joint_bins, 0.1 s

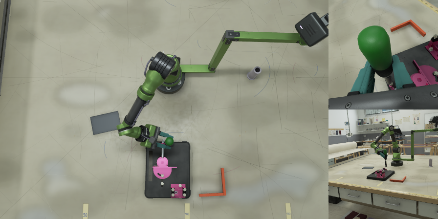R joints 12 16 -21 118 28 99 13, 349 -8 194, 21 80 -56, 97 -25 -1, 36. Camera 417 -34 1364, -18 1 -98, 0 100 1

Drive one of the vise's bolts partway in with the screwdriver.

128 129 128 129 129 127 126 55
